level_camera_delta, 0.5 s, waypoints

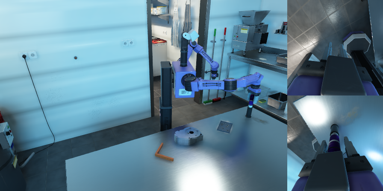R 886 802 1485, -1 100 1, 25 1 -97, 58. L 745 861 2056, 1 100 0, -29 1 -96, 25. Base. Camera 964, -2 43 90, 100 5 0

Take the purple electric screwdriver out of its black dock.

R500514500500500500500 L500500500 B500500500
